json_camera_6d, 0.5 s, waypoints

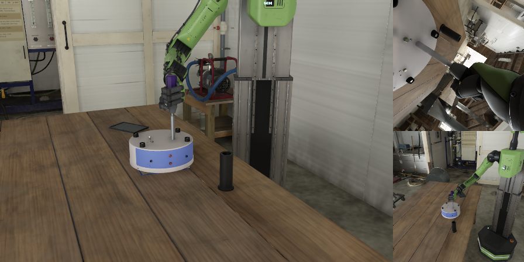R -119 -88 1180, -64 38 -67, 77 32 -55, 0, tips 35 65 102, 20 37 69, 6 37 68, -9 33 64. Base. Camera 508, -1 -95 -31
{"arm": {"position": [-0.119, -0.088, 1.180], "rotation": [-0.005, 0.865, 0.501, 0.768, 0.324, -0.553], "gripper": 0.000, "thumb": [0.035, 0.065, 0.102], "index": [0.020, 0.037, 0.069], "middle": [0.006, 0.037, 0.068], "ring": [-0.009, 0.033, 0.064]}, "base": [0.000, 0.000, 0.000]}

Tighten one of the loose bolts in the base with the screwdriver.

{"arm": {"position": [-0.121, -0.083, 1.179], "rotation": [-0.008, 0.863, 0.505, 0.771, 0.327, -0.547], "gripper": 0.000, "thumb": [0.034, 0.066, 0.101], "index": [0.021, 0.044, 0.056], "middle": [0.005, 0.046, 0.057], "ring": [-0.010, 0.041, 0.051]}, "base": [0.000, 0.000, 0.000]}
